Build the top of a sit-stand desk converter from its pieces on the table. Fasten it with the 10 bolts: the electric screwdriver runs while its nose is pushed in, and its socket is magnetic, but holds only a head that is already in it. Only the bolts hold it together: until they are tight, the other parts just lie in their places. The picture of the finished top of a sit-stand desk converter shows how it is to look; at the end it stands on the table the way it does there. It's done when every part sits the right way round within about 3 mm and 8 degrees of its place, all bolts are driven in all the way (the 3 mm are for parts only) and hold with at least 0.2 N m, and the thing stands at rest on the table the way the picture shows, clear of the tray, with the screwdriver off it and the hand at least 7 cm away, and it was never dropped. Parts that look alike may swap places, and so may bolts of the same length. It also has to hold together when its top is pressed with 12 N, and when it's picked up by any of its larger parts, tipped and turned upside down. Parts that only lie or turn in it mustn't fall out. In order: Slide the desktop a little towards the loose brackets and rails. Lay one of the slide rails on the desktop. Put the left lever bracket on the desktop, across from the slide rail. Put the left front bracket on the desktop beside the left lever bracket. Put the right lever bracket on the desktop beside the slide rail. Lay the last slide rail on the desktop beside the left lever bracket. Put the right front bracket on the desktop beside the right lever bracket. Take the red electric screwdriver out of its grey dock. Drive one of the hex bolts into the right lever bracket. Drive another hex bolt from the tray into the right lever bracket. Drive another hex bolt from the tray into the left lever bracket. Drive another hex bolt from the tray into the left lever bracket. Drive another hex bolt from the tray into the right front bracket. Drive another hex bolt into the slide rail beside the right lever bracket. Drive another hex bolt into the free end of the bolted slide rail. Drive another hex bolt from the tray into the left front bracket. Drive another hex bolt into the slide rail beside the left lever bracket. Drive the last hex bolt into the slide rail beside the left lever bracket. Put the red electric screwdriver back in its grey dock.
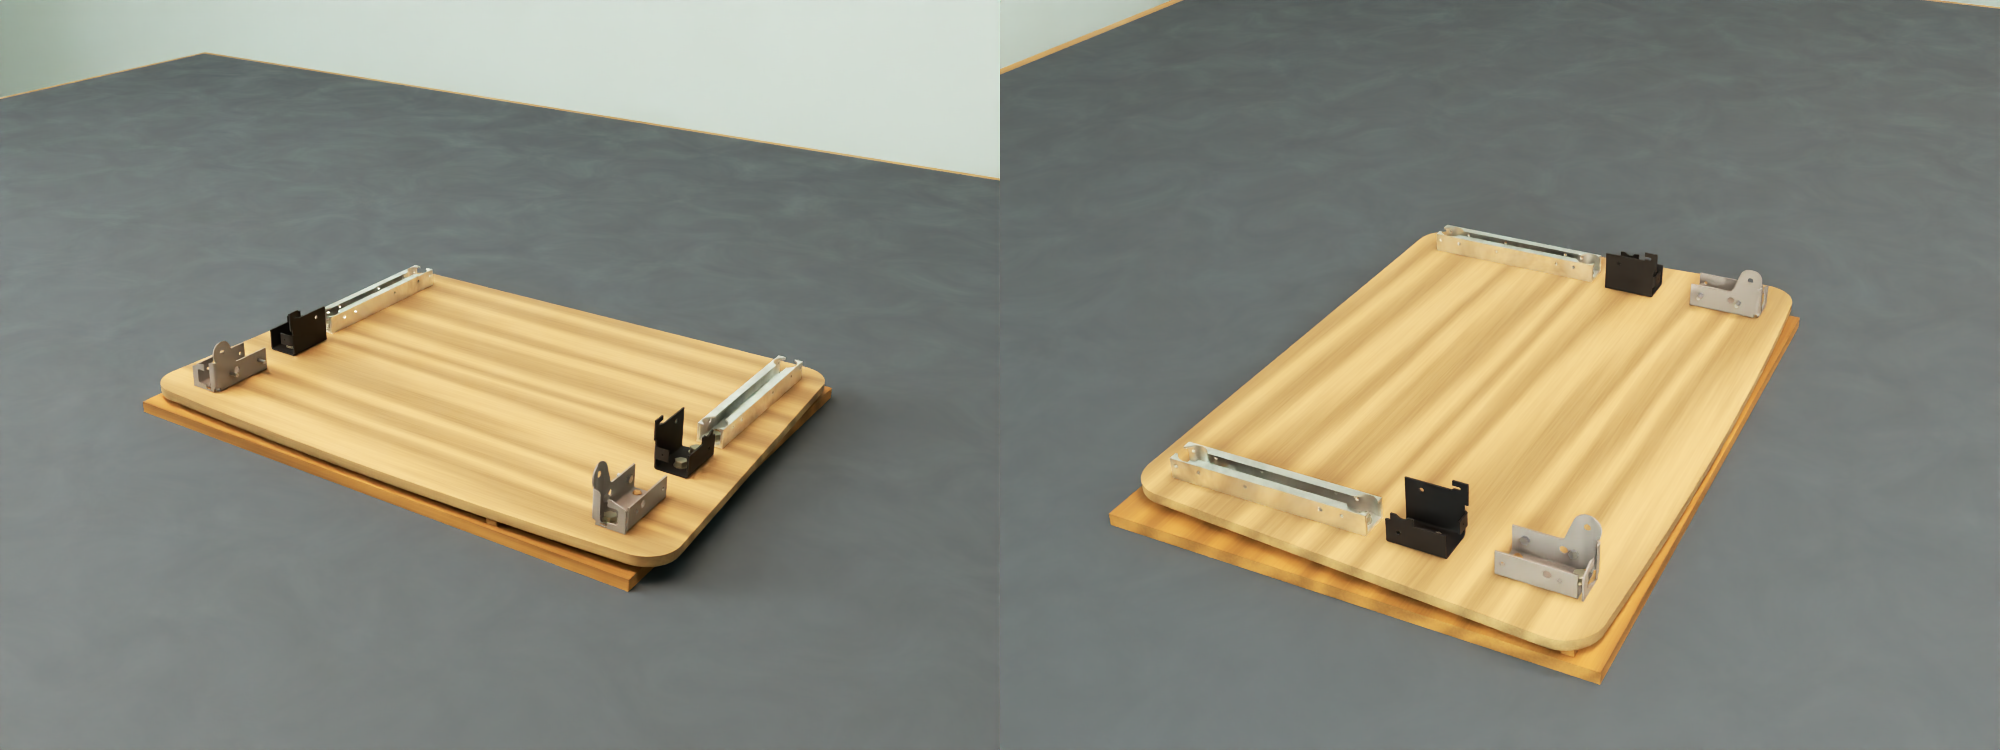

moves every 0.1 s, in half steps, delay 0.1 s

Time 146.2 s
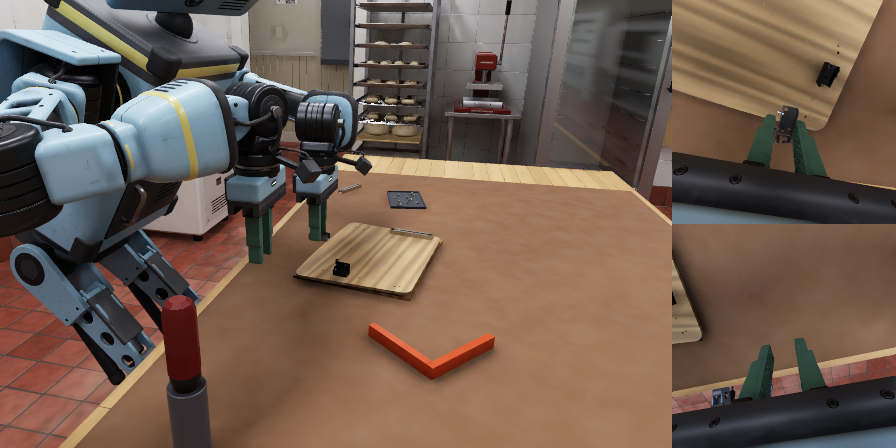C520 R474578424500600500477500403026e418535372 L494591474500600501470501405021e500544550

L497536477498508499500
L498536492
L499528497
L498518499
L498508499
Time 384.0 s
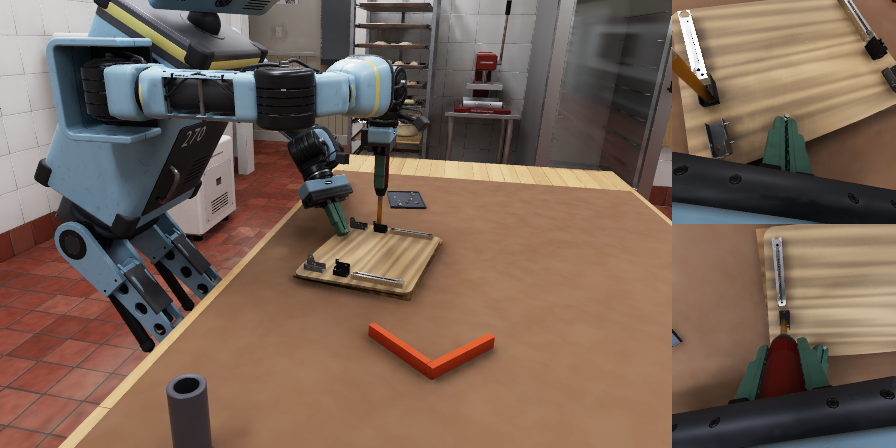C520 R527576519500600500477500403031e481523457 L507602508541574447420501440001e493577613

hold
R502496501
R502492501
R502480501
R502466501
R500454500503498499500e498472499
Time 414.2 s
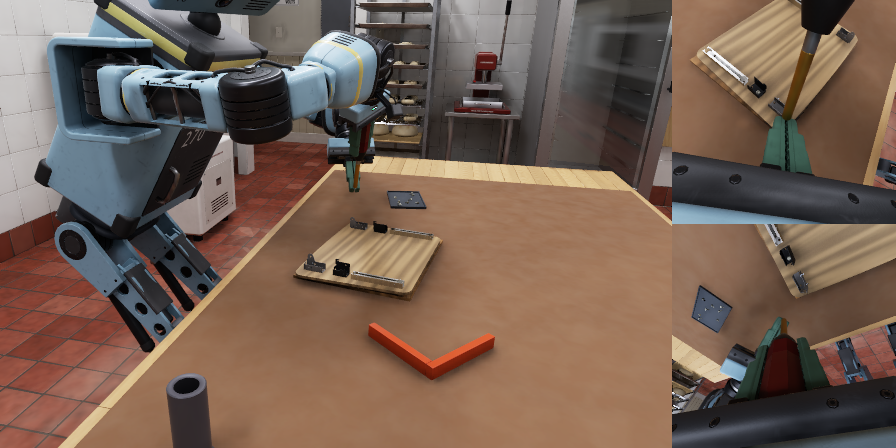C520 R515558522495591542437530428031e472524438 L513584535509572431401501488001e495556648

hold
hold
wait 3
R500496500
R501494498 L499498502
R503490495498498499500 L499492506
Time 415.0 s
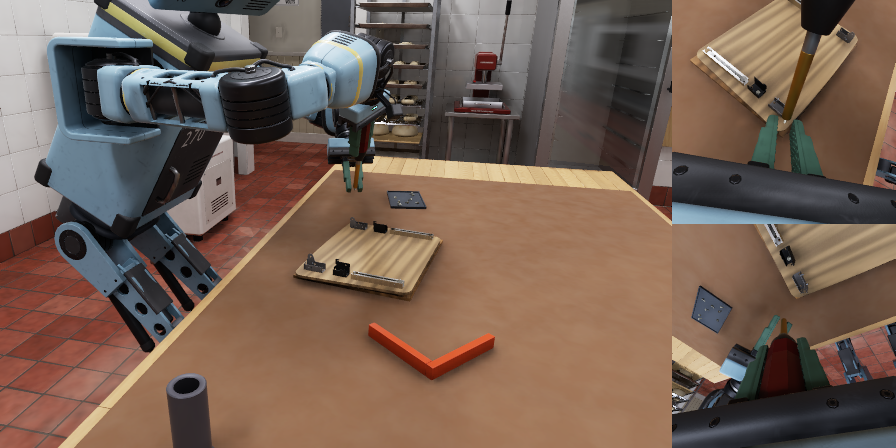C520 R515558522495591542437530428031e472524438 L513584535509572431401501488015e495556648

R505490491494494499500 L499484513
R511494493490490496500 L500478523499498502500
R519500493486486496500 L502474532501496503500
R526508492481480493500 L506476536505492508500
R530512493477476491500 L512482538506486513500
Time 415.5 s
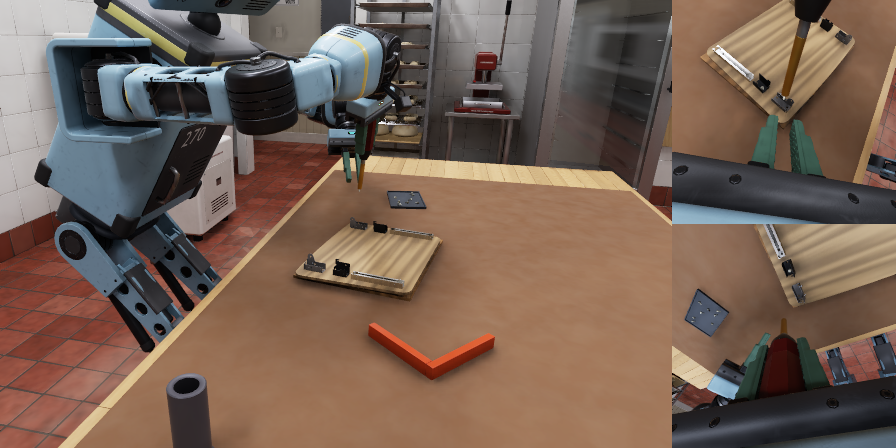C520 R518557520494594533445524420031e474521441 L514579540509572432401499486015e493553652

R533516492475474492500 L520494536507480519500e498476515
R533518492475474492500 L525504532510476522500
R532518494476474490500e516480543 L526510530511474523500
R531518495477476491500 L527510528513474524500
R525522494481482493500 L525512527513474524500
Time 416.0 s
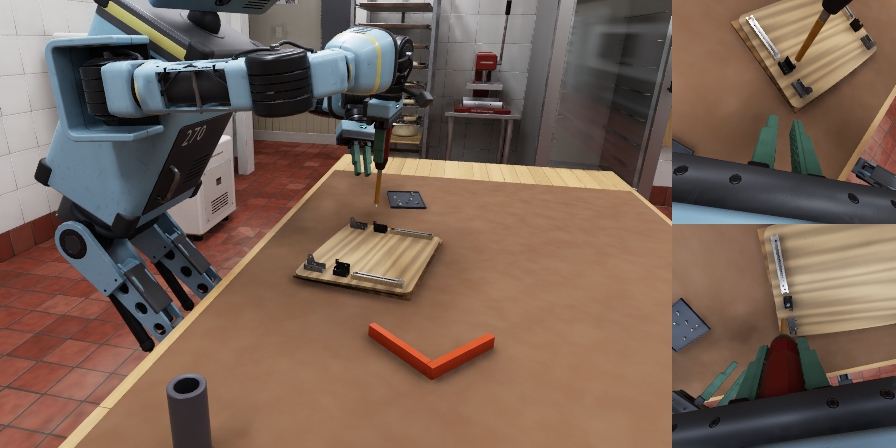C520 R528562518498600507470506405031e480516455 L520579550508581441409481462015e493546655

R518528494486486496500 L524514529511474523500
R511524497493492496500 L527512528513474522500
R505522499497496498500 L527512528514472520500
R502514501 L526512530512472519500
L527510533512470519500
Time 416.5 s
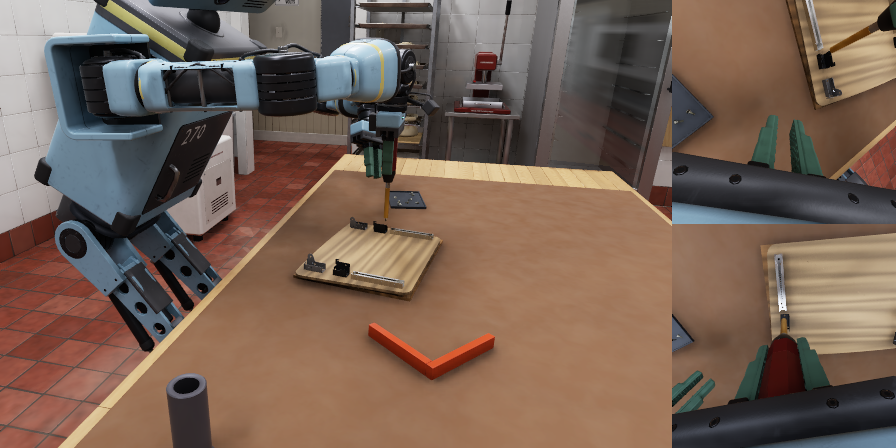C520 R531569517500600500477500403031e481518458 L528583558504588453428469438015e494545654

R499500502 L528510531513470517500
L527510528514470516500
L524510529514470516500
L524510529514470516500
L526512530514468516500
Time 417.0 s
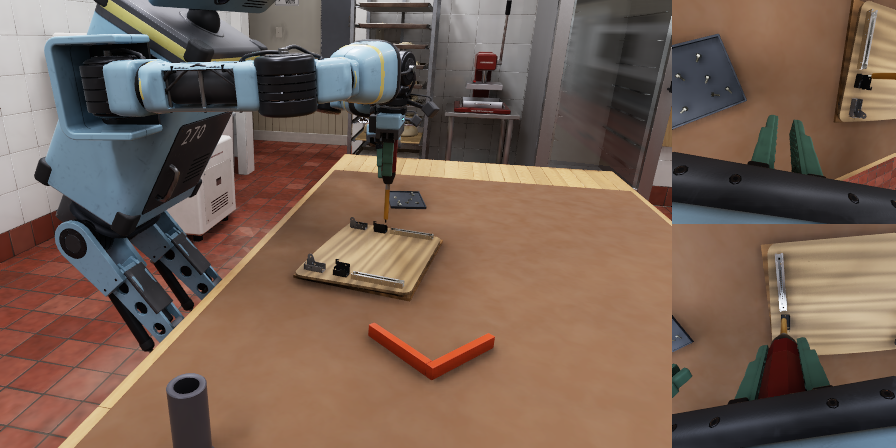C520 R531569517500600500477500403031e481518458 L534585566501593463451469418015e495544653

L526510530514468516500
L526510530515470514500
L525510527516468512500
L527510528515468509500
L527510528515468509500
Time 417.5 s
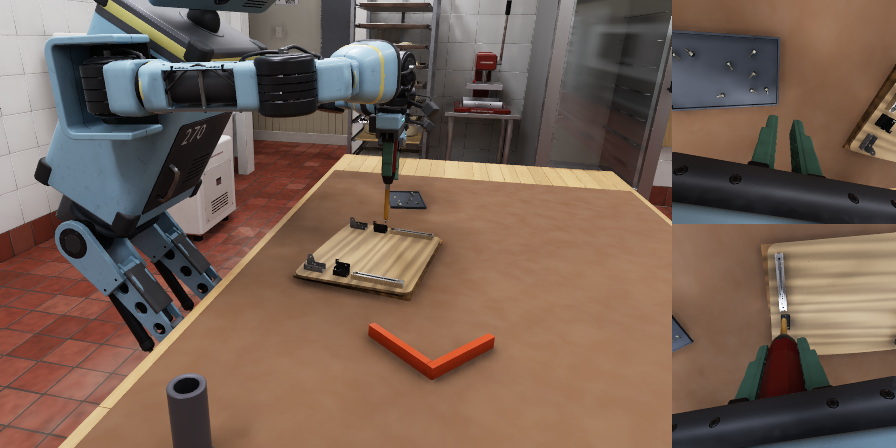C520 R531569517500600500477500403031e481518458 L542588575498597478486478404015e498543649

L528510531515468509500
L527510528515468507500
L527510528515466507500
L527512528516468508500
L524514526515472507500
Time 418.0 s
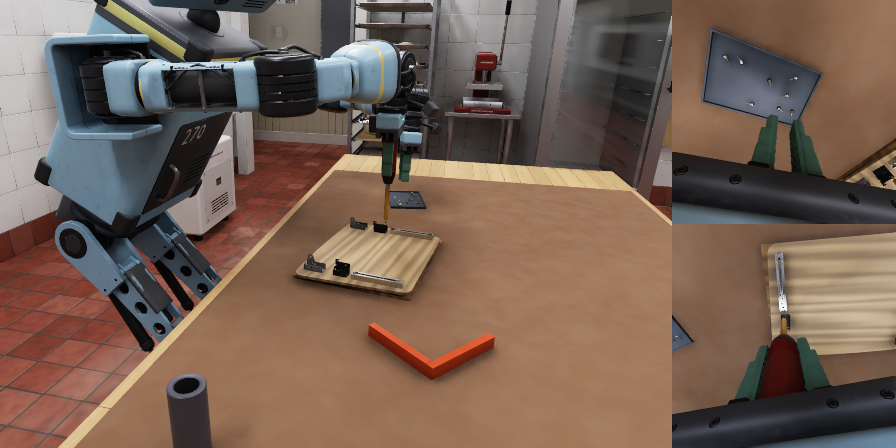C520 R531569517500600500477500403031e481518458 L549591582495599489515490402015e500542646

L518518520513474506500
L513524513510480504500
L509528505505488503500e507504493
Re501496498 L503528502
L502522501
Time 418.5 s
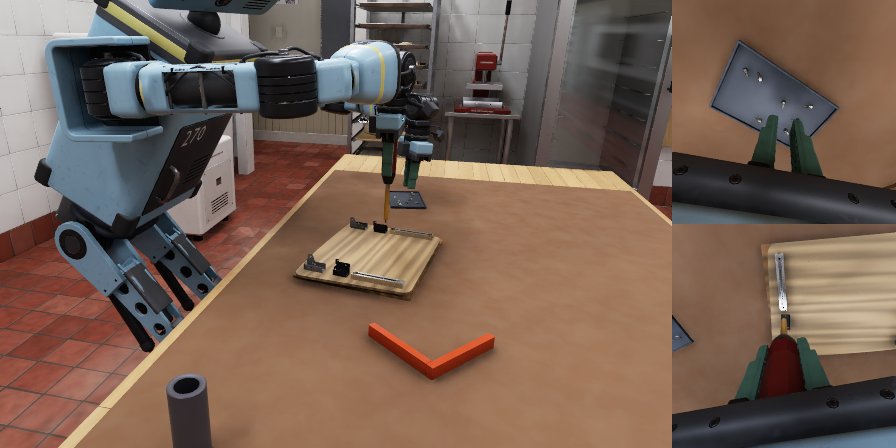C520 R530570517499600500477500403031e481519458 L553598586491600497533500406015e503543642

L501512498501500498500
hold
L498504499
Le497494498
hold
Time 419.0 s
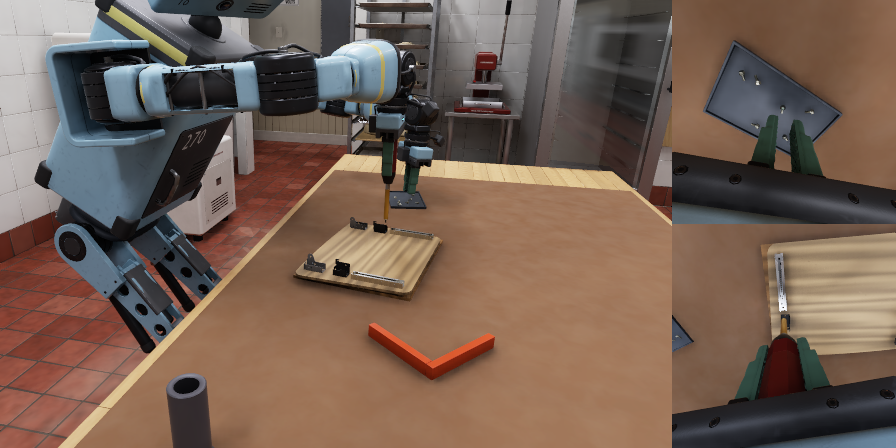C520 R531569517500600500477500403031e481518458 L553600586492600498533500406015e503545642

hold
hold
hold
hold
hold
hold
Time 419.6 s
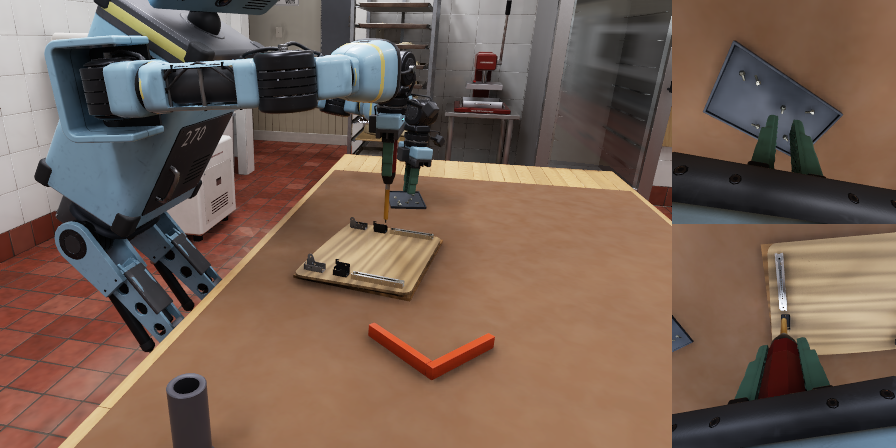C520 R531569517500600500477500403031e481517458 L553600586492600498533500406015e502544641

hold
hold
hold
hold
hold
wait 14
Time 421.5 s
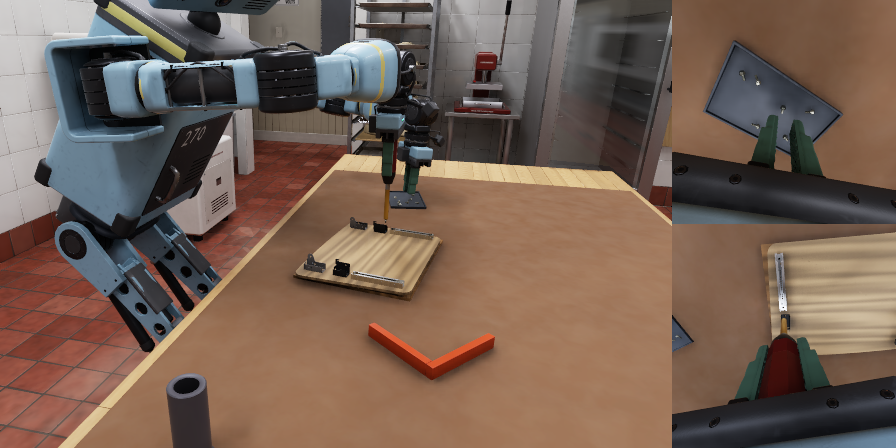C520 R531569517500600500477500403031e481517458 L553600586492600498533500406015e502544641

hold
hold
hold
hold
hold
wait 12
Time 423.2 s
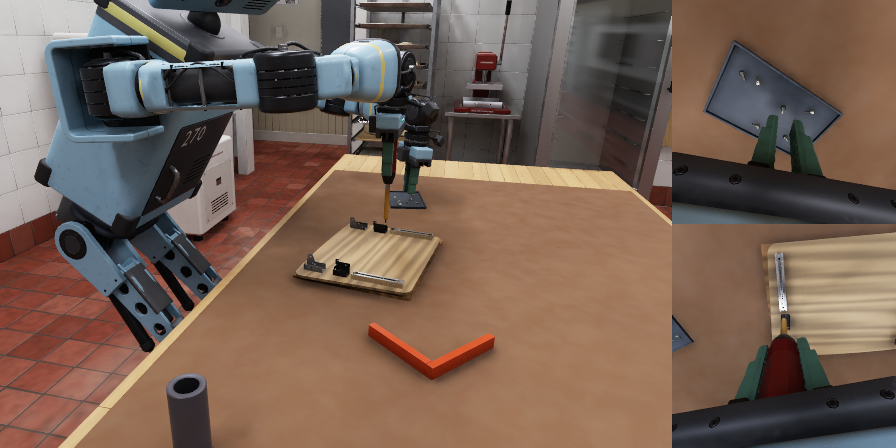C520 R531569517500600500477500403031e481517458 L553600586492600498533500406015e502544641

hold
hold
hold
hold
hold
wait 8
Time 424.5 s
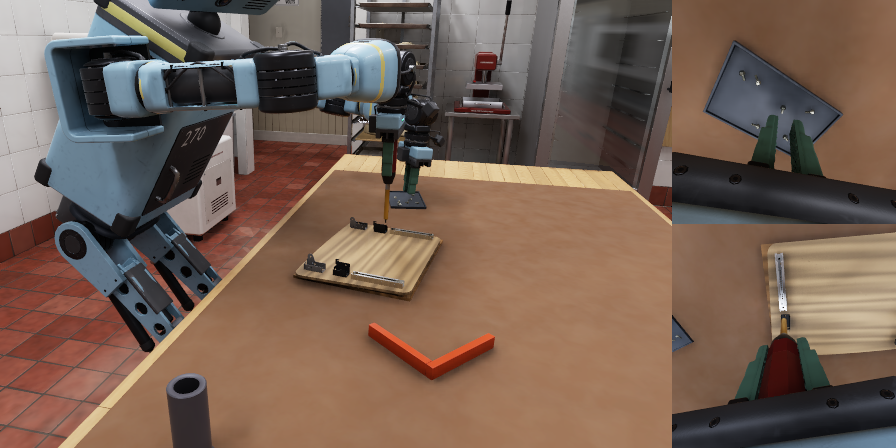C520 R531569517500600500477500403031e481517458 L553600586492600498533500406015e502544641

hold
hold
hold
hold
hold
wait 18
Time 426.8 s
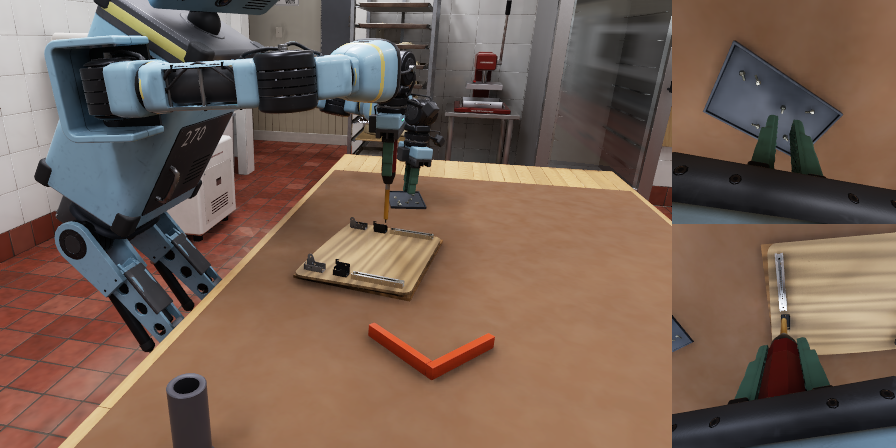C520 R531569517500600500477500403031e481517458 L553600586492600498533500406015e502544641

hold
hold
hold
hold
hold
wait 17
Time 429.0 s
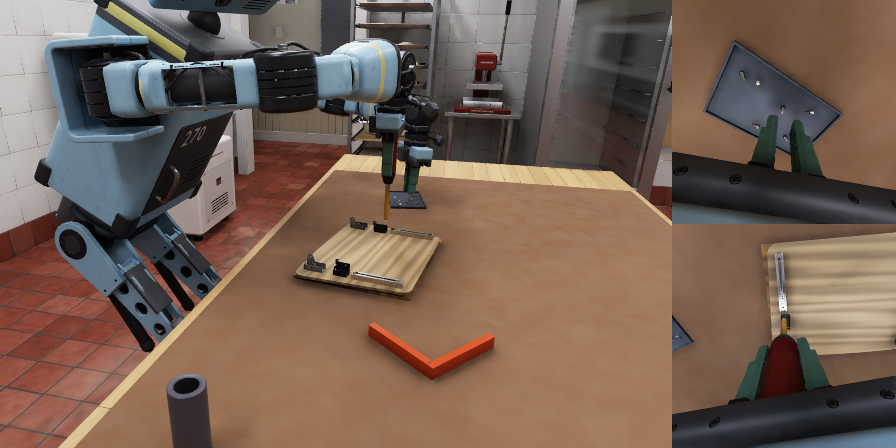C520 R531569517500600500477500403031e481517458 L553600586492600498533500406015e502544641

hold
hold
hold
hold
hold
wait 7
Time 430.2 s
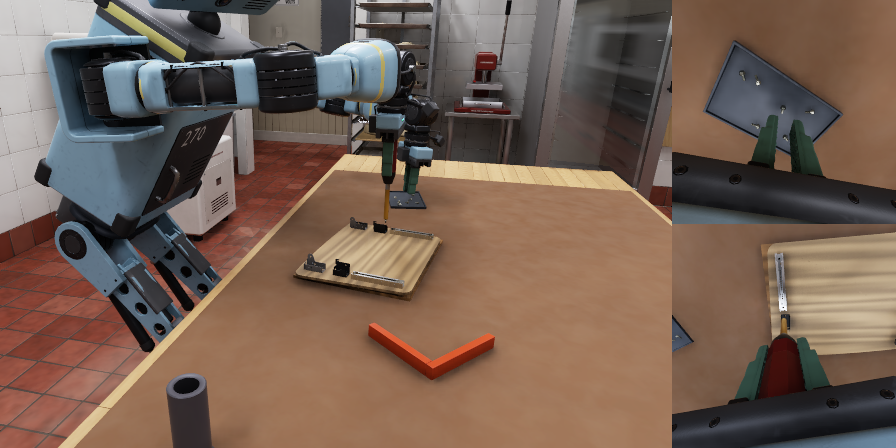C520 R531569517500600500477500403031e481517458 L553600586492600498533500406015e502544641

hold
hold
hold
R500500500 L500500500500500500493
R501502498 L499502502
R499508497 L499506502500498500500
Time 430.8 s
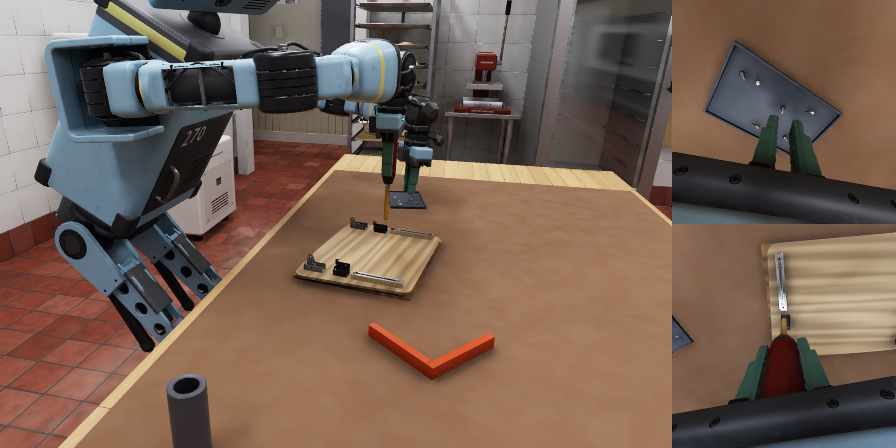C520 R531570517500600500477500403031e481517458 L553600586492600498533500406007e502544641

R498514499 L497510501
R498520499 L498514499500496500500
R498520499 L499516502500496500500
R501514498 L499518502500496500500
R502508501 L497518501
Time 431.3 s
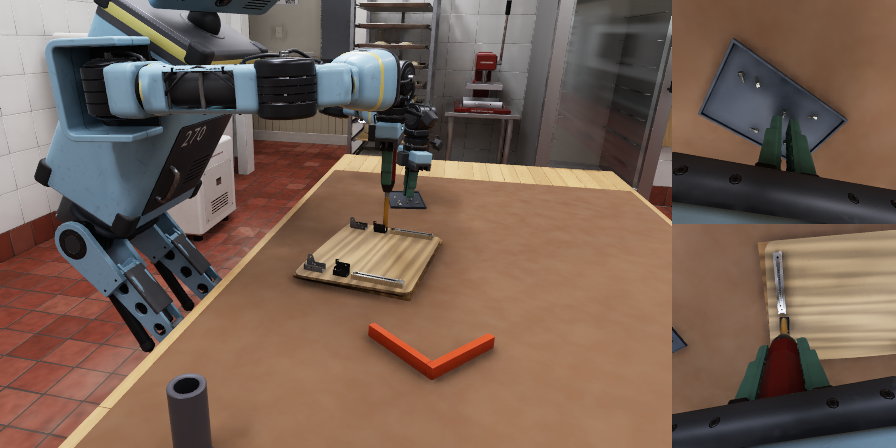C520 R531574517500600500477500403031e481520458 L553604586492600497536500407007e502546641

R501504503 L497514501500498500500
L497510501
L498506499
hold
L500502500
L500502500500500500493
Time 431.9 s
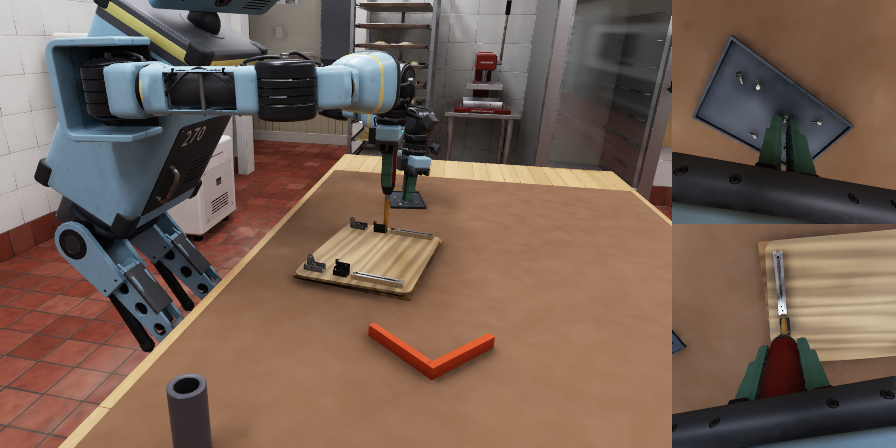C520 R531575517500600500477500403031e481520458 L552606586492600497537500407007e501547641

hold
hold
hold
hold
hold
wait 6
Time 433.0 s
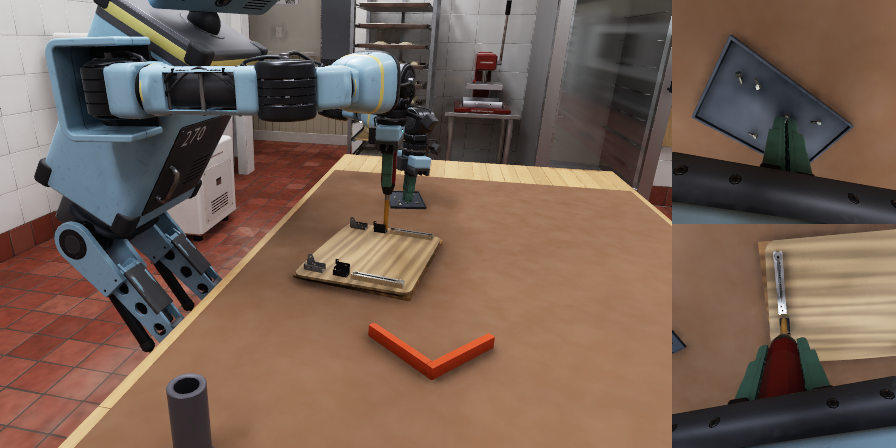C520 R531575517500600500477500403031e481520458 L552606586492600497537500407001e501547641

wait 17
R500500500
hold
R500502500
R500504500
hold
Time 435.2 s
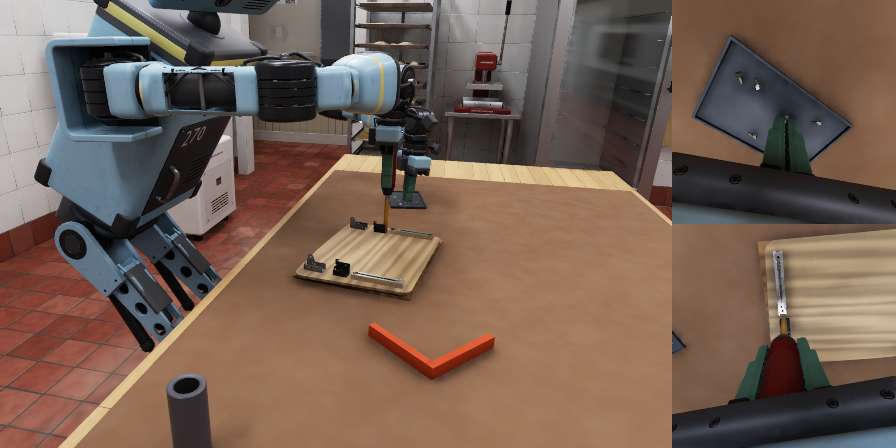C520 R531576517500600500477500403031e481521458 L552606586492600497537500407001e501547641

R500502500
hold
hold
hold
hold
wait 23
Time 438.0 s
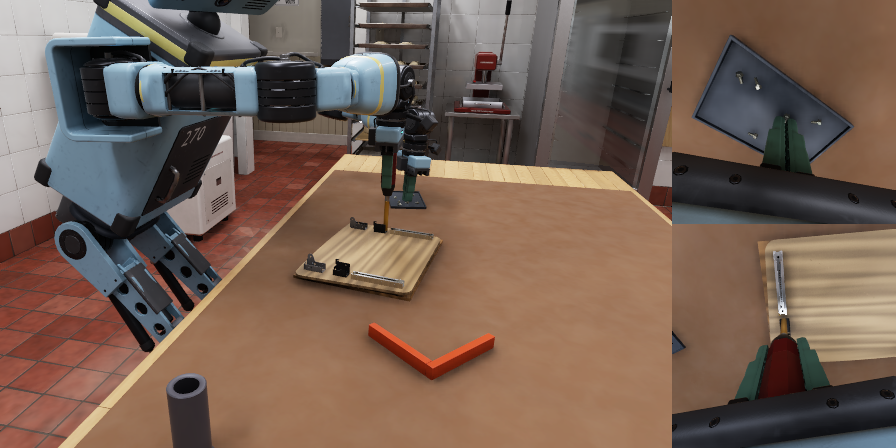C520 R531576517500600500477500403031e481521458 L552606586492600497537500407001e501547641

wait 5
L499500502
R501506498 L497494501
R501508498 L498478499
R500510500 L499464497498502499500
R500510500 L494458491497506498500
R500510500 L485458486496512495500
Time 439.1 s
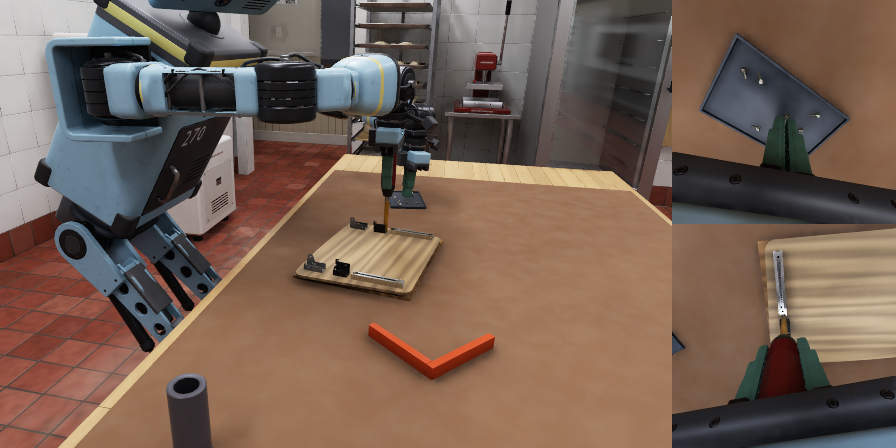C520 R531576517500600500477500403031e481521458 L552602586493600497537500407001e501546642

L475466475494518491500
L465478465491524488500
R500508500 L460488459489528484500e489496522
L457492455489530484500
R500508500 L455494454489530484500
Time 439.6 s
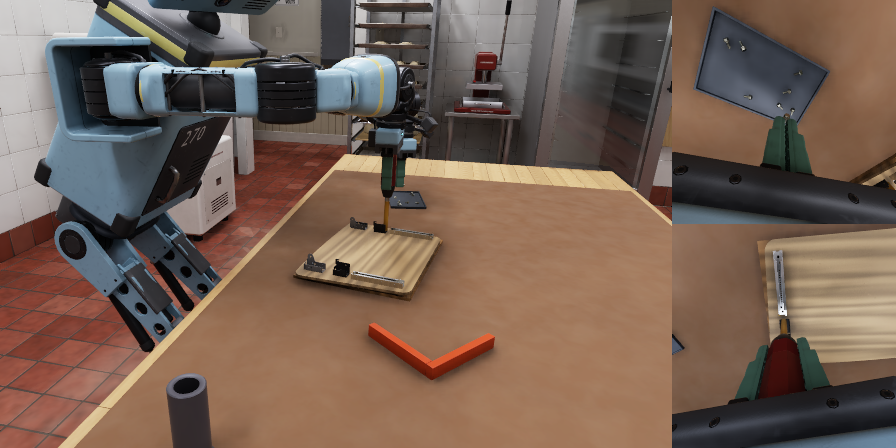C520 R531577517500600500477500403031e481521458 L544594578502600491518490402001e500543647

L455494451487530483500
R500510500 L455494451487530483500
L455494451489530484500
L454494453489532484500
R500510500500500500500 L453494455490532482500
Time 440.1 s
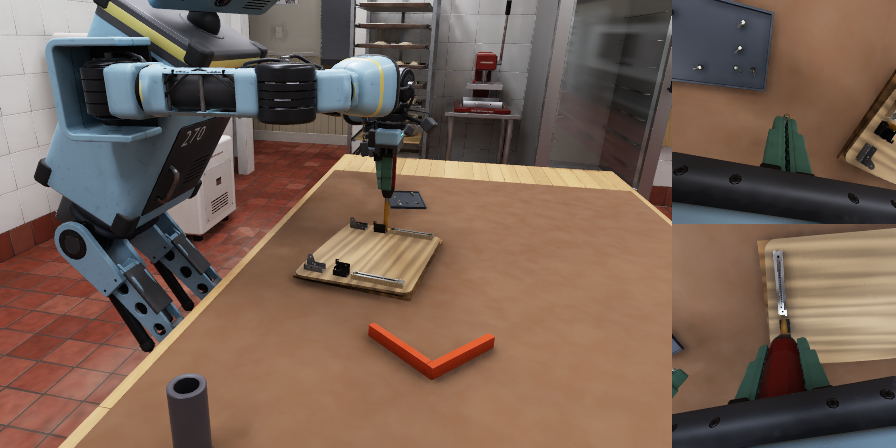C520 R531577517500600500477500403031e481522458 L531592565514596478487479403001e497546650

L454494456492528479500
R501508498 L454494456493528477500e503504495
R501508498 L456492457495528478500
L458492458496526476500
L458494458497526475500
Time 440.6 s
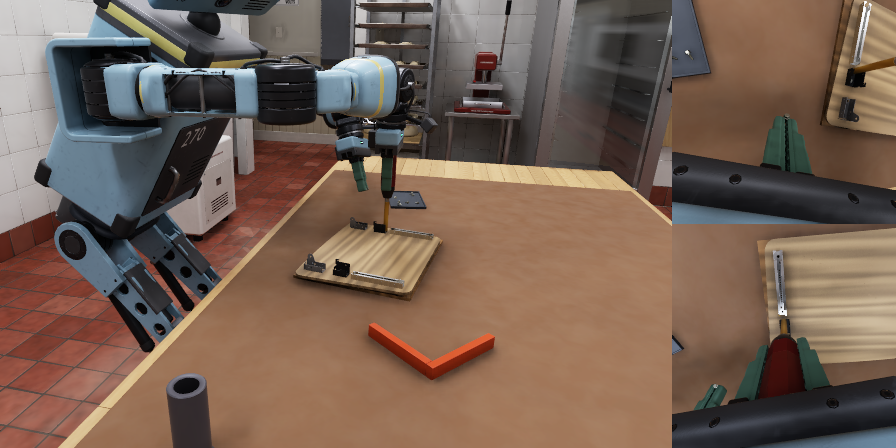C520 R531577517500600500477500403031e482522458 L519590553525591465456479413001e498548648

R501510498 L456494457497526475500
L455492454495526474500
L457490452495528474500
L459490452496526476500
R500508500 L462494451496524479500e514512457
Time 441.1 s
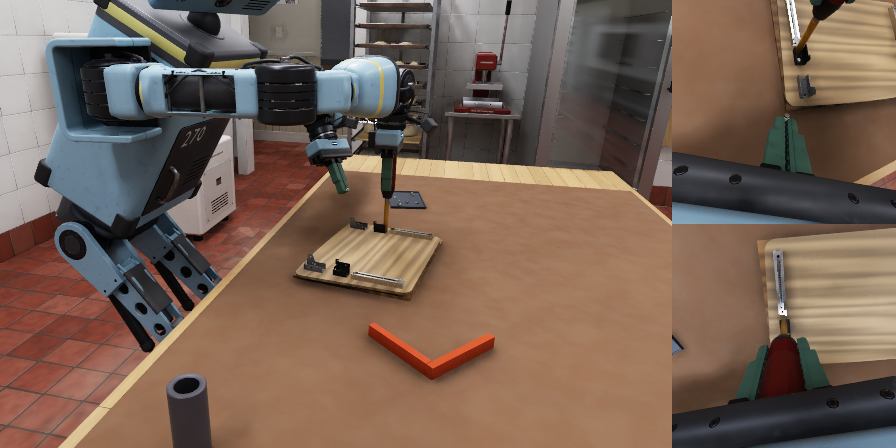C520 R531577517500600500477500403031e481522458 L505587539537580453430491430001e500553639

L473500444497520482500
L486504438499514486500
R500510500 L501512433498508492500
L513522428e509514435
L519532434
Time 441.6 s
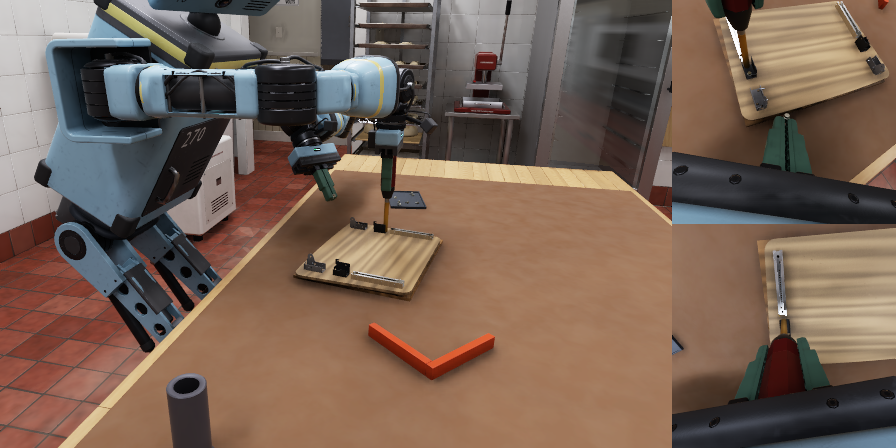C520 R531577517500600500477500403031e482522458 L501588525540574447420500440001e504557626

L523538444500500500500
L521542459
L515542472
L513534482
L511524486
